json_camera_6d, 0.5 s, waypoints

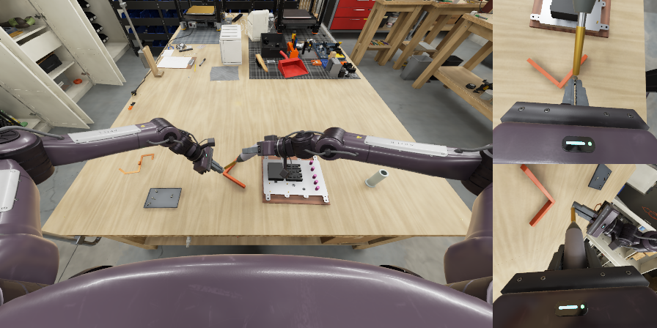R 11 -49 621, -79 3 61, -61 6 -79, 36. L -114 25 713, 56 48 68, 0 82 -57, 3. Base. Head 0 55. Camera 709, 0 -57 -82
{"right": {"position": [0.011, -0.049, 0.621], "rotation": [0.063, 0.998, 0.028, -0.608, 0.061, -0.791], "gripper": 0.036}, "left": {"position": [-0.114, 0.025, 0.713], "rotation": [0.831, -0.322, -0.454, 0.003, 0.819, -0.574], "gripper": 0.003}, "base": [0.000, 0.000, 0.000], "head": [-0.002, 0.959]}

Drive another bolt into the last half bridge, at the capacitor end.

{"right": {"position": [0.011, -0.050, 0.620], "rotation": [0.062, 0.998, 0.029, -0.607, 0.060, -0.792], "gripper": 0.000}, "left": {"position": [-0.110, 0.021, 0.707], "rotation": [0.831, -0.321, -0.454, 0.003, 0.819, -0.574], "gripper": 0.000}, "base": [0.000, 0.000, 0.000], "head": [-0.001, 0.959]}
